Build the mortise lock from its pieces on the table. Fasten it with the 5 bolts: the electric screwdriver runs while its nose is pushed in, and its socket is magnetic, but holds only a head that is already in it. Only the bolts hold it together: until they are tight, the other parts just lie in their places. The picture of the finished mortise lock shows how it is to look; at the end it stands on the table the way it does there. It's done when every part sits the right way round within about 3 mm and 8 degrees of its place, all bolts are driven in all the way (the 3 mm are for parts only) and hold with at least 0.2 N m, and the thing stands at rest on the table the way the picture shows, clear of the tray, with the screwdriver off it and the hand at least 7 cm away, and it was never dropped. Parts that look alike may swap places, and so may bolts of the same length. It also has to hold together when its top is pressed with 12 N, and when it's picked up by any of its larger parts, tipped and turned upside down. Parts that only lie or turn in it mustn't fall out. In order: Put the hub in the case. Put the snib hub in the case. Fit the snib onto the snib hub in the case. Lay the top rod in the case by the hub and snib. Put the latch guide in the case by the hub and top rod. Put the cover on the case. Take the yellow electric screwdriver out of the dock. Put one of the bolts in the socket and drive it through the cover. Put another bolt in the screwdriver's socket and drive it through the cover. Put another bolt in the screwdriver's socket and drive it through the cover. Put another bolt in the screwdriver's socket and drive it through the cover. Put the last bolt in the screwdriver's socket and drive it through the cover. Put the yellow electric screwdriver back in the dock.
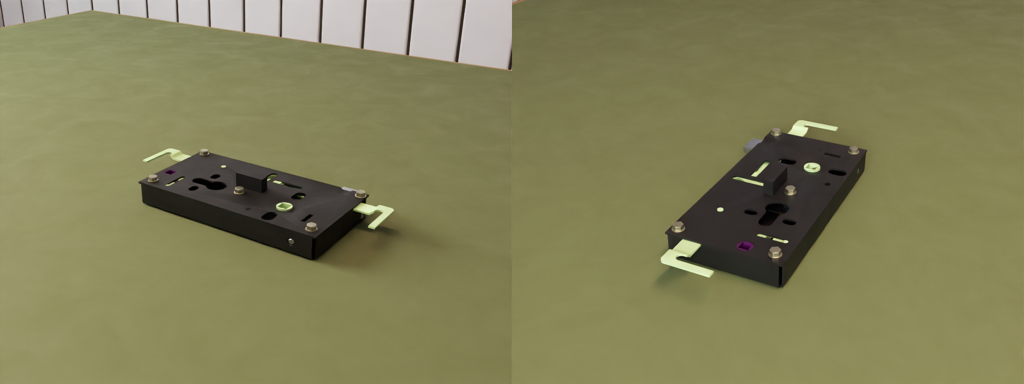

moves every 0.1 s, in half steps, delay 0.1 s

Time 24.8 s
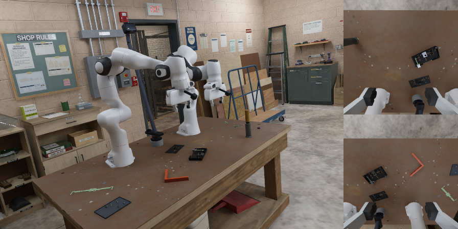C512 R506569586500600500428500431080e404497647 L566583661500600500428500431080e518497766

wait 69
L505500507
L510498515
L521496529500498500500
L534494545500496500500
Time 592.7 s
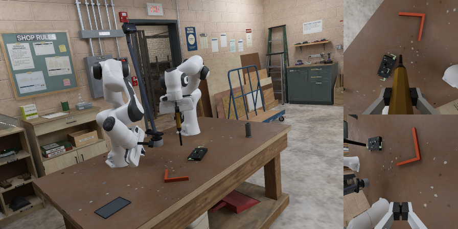C512 R449614559537574556475566429003e408503623 L497586607501600500400501497028e541522718

R559498556550544526500
R559506556551542528500
R559512556551540528500
R559520556553538531500
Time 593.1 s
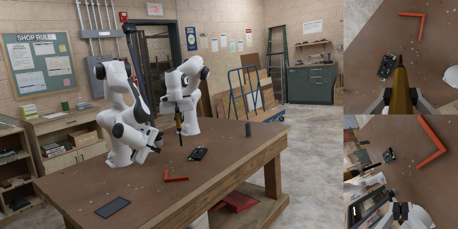C512 R462615571544559567443576470003e412504622 L497587607500600500400500497028e541523718

R561524555555536533500
R561528555556532534500e549526480
R559534556556528534500
R559542556557526536500
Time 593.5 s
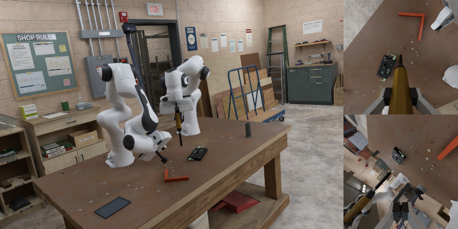C512 R476621585550540577422558521003e423509618 L497587607500600500400500497028e541523718

R559548556557524536500
R558548555555520537500
R556546551551516535500
R550540550544512528500
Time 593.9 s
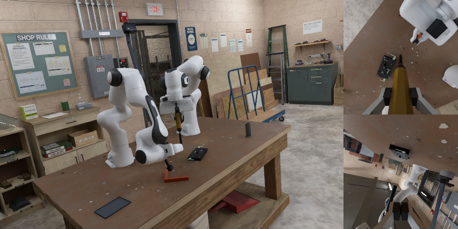C512 R488630596553522582416521549003e434519612 L497587607500600500400500497028e541523718

R545530547535508522500
R534516537523504516500
R523506530511502509500
R513500518505502504500
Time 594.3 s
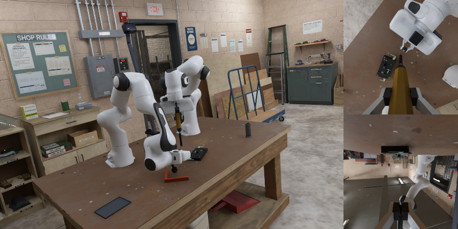C512 R496634604554513583416500555003e439523611 L497587607500600500400500497028e541523718

R508498511
R503498505
hold
hold
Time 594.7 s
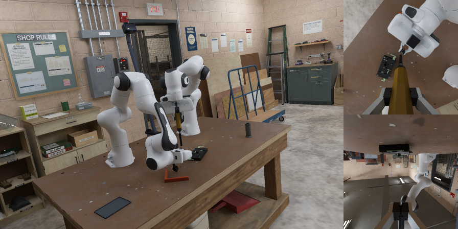C512 R497634606554512583416500555003e439523612 L497587607500600500400500497028e541523718

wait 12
R501498502
R503496505
R505494507
R503496508
R502496506
